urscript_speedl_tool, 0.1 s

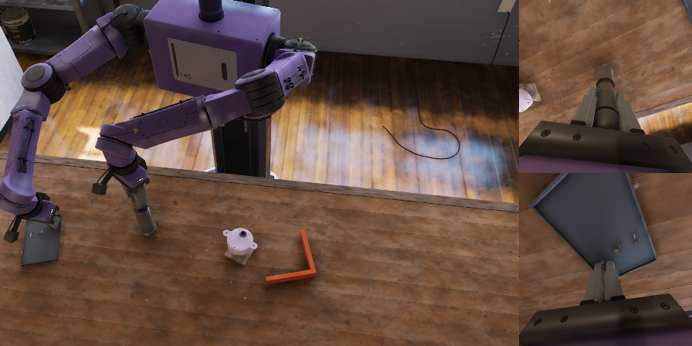R -586 1145 728, 4 97 24, -98 0 19, 6. L -318 1002 716, 1 100 0, -75 1 66, 31. Base. Camera 1923, 0 79 62, 100 0 0

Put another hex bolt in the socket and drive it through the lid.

speedl(in_tool([0.000, 0.000, 0.000, 0.00, 0.00, 0.00]), a=5) # right
rq_move(233) # right
speedl(in_tool([0.000, 0.000, 0.000, 0.00, 0.00, 0.00]), a=5) # left
rq_move(255) # left
set_base([0.000, 0.000, 0.00])
